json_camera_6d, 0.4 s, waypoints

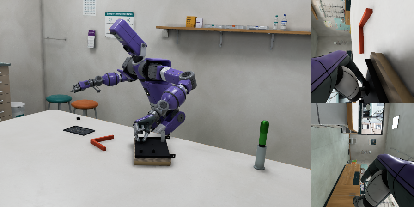R -663 -99 2510, -89 43 15, -20 -7 -98, 23, tips 15 20 124, 15 73 126, 6 43 74, -10 41 66. L -71 177 1499, 1 78 -63, 99 9 13, 3, tips 15 -33 124, 16 -56 126, 6 -45 63, -10 -43 55. Base. Camera 1324, 4 -97 -23
{"right": {"position": [-0.663, -0.099, 2.510], "rotation": [0.413, 0.898, -0.150, -0.200, -0.072, -0.977], "gripper": 0.023, "thumb": [0.015, 0.020, 0.124], "index": [0.015, 0.073, 0.126], "middle": [0.006, 0.043, 0.074], "ring": [-0.010, 0.041, 0.066]}, "left": {"position": [-0.071, 0.177, 1.499], "rotation": [-0.158, 0.622, 0.767, 0.987, 0.089, 0.131], "gripper": 0.003, "thumb": [0.015, -0.033, 0.124], "index": [0.016, -0.056, 0.126], "middle": [0.006, -0.045, 0.063], "ring": [-0.010, -0.043, 0.055]}, "base": [0.000, 0.000, 0.000]}

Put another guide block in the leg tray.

{"right": {"position": [-0.663, -0.099, 2.511], "rotation": [0.413, 0.898, -0.150, -0.200, -0.072, -0.977], "gripper": 0.023, "thumb": [0.015, 0.021, 0.124], "index": [0.016, 0.073, 0.126], "middle": [0.006, 0.043, 0.074], "ring": [-0.010, 0.041, 0.066]}, "left": {"position": [-0.071, 0.177, 1.499], "rotation": [-0.158, 0.622, 0.767, 0.987, 0.089, 0.131], "gripper": 0.007, "thumb": [0.015, -0.029, 0.124], "index": [0.016, -0.059, 0.126], "middle": [0.006, -0.045, 0.063], "ring": [-0.010, -0.042, 0.056]}, "base": [0.000, 0.000, 0.000]}
